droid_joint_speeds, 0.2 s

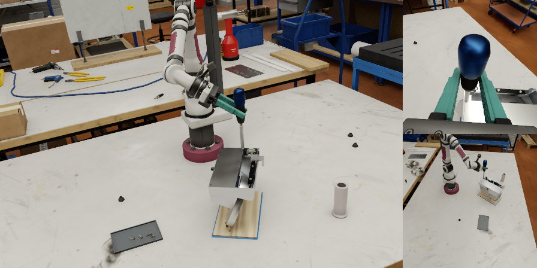R joints 33 1 127 42 82 32, 347 21 307, 48 70 -53, 83 -56 1, 30. Camera 1382 -471 818, -85 29 -45, 37 92 -10

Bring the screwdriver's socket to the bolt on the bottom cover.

[0.00, -0.03, -0.03, -0.03, 0.03, 0.04, 1.00]
